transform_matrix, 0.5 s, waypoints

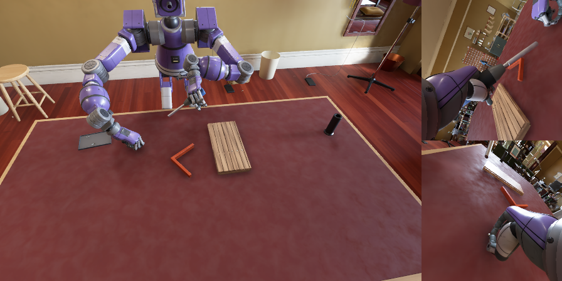R 612 -232 0, 0 -1 -100, 22 97 -1, 0, tips 18 41 105, 19 54 107, 7 45 63, -10 43 56. L 509 102 143, 44 38 -81, -89 32 -33, 0, tips 19 -68 114, 21 -75 125, 5 -42 121, -13 -61 121. Base. Camera 1339 11 789, -67 12 -73, 15 99 2
right matrix: -0.974 0.225 0.004 0.612 0.225 0.974 -0.014 -0.232 -0.007 -0.013 -1.000 0.000; gripper: 0.000; thumb: 0.018 0.041 0.105; index: 0.019 0.054 0.107; middle: 0.007 0.045 0.063; ring: -0.010 0.043 0.056
left matrix: -0.134 -0.888 0.439 0.509 -0.869 0.319 0.380 0.102 -0.477 -0.331 -0.814 0.143; gripper: 0.000; thumb: 0.019 -0.068 0.114; index: 0.021 -0.075 0.125; middle: 0.005 -0.042 0.121; ring: -0.013 -0.061 0.121
base: 0.000 0.000 0.000

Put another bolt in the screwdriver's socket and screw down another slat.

right matrix: -0.974 0.225 0.004 0.612 0.225 0.974 -0.013 -0.232 -0.007 -0.012 -1.000 0.018; thumb: 0.019 0.044 0.103; index: 0.020 0.049 0.105; ring: -0.011 0.043 0.056
left matrix: -0.141 -0.885 0.443 0.509 -0.869 0.325 0.373 0.102 -0.474 -0.333 -0.815 0.144; thumb: 0.021 -0.093 0.094; index: 0.021 -0.064 0.123; middle: 0.005 -0.036 0.117; ring: -0.012 -0.061 0.121
base: 0.000 0.000 0.001
